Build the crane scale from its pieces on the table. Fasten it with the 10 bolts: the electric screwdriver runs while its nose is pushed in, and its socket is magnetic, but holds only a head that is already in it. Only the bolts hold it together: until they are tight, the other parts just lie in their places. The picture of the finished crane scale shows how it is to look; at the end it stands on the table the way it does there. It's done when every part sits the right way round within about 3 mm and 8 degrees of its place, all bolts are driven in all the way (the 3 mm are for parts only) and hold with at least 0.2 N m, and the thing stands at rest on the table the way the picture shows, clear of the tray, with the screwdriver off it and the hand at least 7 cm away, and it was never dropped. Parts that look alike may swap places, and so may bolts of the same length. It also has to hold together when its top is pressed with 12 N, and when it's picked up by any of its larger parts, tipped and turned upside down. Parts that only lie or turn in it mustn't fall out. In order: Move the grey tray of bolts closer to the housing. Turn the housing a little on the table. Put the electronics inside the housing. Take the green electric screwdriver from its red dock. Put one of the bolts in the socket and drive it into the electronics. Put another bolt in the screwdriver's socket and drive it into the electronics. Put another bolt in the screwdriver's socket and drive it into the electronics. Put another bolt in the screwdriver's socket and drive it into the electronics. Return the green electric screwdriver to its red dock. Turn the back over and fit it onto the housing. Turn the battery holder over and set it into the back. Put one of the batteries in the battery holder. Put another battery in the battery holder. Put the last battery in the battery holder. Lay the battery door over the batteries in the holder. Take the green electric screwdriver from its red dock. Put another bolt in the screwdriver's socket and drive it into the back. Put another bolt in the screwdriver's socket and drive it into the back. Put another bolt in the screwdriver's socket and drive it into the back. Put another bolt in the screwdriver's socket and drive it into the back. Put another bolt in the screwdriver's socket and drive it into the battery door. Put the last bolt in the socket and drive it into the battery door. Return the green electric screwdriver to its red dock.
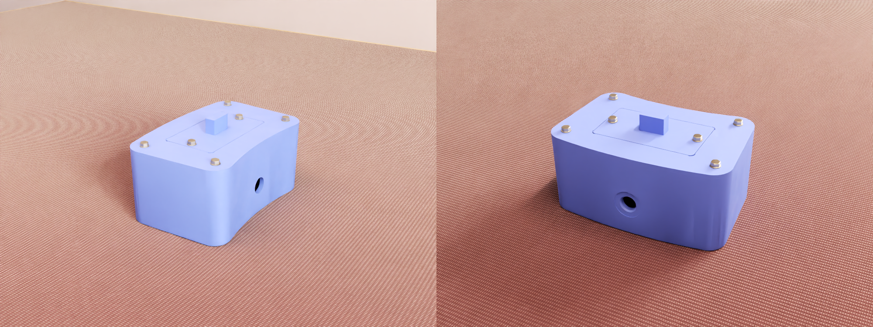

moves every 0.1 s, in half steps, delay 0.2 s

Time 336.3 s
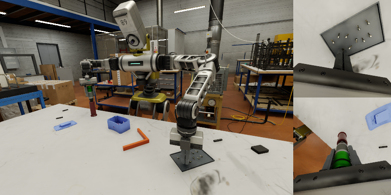C516 R399557492500600500418500443034e375505561 L536594360500600501594500465002e574508412

R500428497 L452478559537470497500
R501428498 L440490570545462496500
R503430500 L435494573549458497500
R504434495500498500500 L432494576548458499500
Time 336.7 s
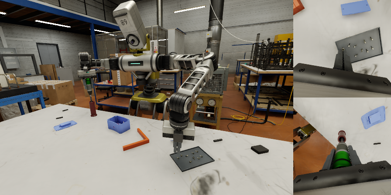C516 R398542492500600500418500443034e373504558 L527588371499597525599504486002e569507409

R504440493500494500500 L431494578548458499500e464518490
R507452485500480500500e489488464 L430492577548460502500
R510466479500466500500 L427490574549460507500e486526498
R513480472500452500500e486496451 L428492573545458515500
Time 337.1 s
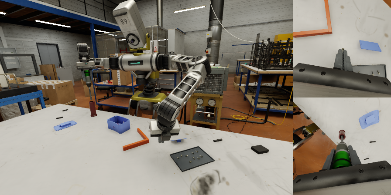C516 R399529490500600499422500438034e371501552 L512587388487582555598503518002e561512407

R517488465500442500500 L426486571542458522500
R521494463500436500500 L428486570542458525500
R521498463500436500500 L429488565542458528500
R520496462500436500500e496492449 L427486561542458528500
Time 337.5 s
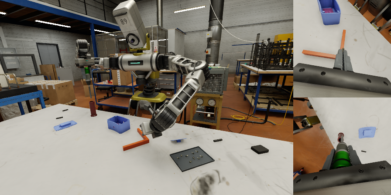C516 R403527484500600500453500412034e368500540 L496584403459558571588504548002e564518409

R521496460500436500500 L431488559539458525500e532546522
R521494460499436502500 L444488547532466522500
R522494458498436499500 L459488533523474517500
R522498458498436499500e502490452 L476496519512486510500
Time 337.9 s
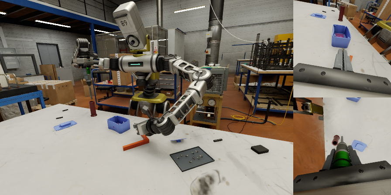C516 R407526475500600500499500400034e368498529 L482581415431528567570501572002e570527413

R522496458498436499500e505478457 L489498507505494504500
R521494460499436502500
R521494460500436500500e509480458
R521496460500436500500e511478462
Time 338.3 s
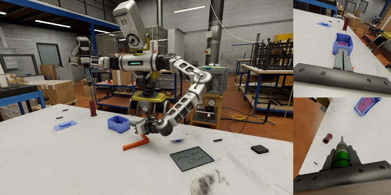C516 R412526466500600500545500411034e368495519 L479581418426521563565499576002e570529414

R520496462500438500500
R518494460498436499500e511478462
R519496459498436499500
R521494460499436502500
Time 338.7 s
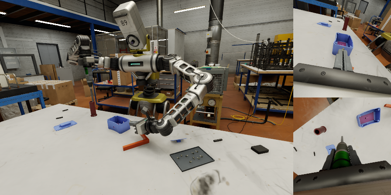C516 R416525458500600501581500441034e371491510 L479581418426521563565499576002e571529414

R521496463500440500500e517490462
R512494476500462500500
hold
R500496500
